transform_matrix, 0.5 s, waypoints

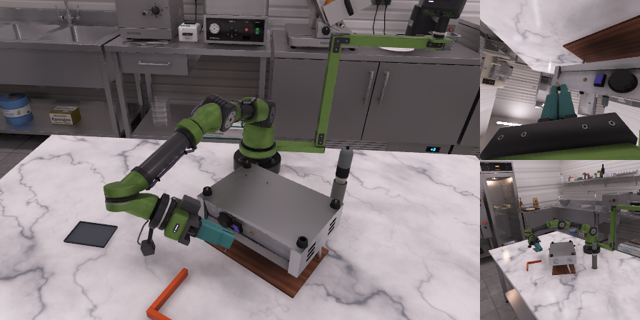R 533 -58 174, -3 89 -46, -92 -21 -34, 6. Camera 1017 -8 666, -85 -4 -53, -6 100 2
matrix: 0.400 -0.916 -0.027 0.533 -0.412 -0.206 0.888 -0.058 -0.819 -0.344 -0.460 0.174; gripper: 0.006

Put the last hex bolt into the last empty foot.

matrix: 0.147 -0.969 -0.199 0.531 -0.179 -0.224 0.958 0.050 -0.973 -0.105 -0.206 0.213; gripper: 0.000
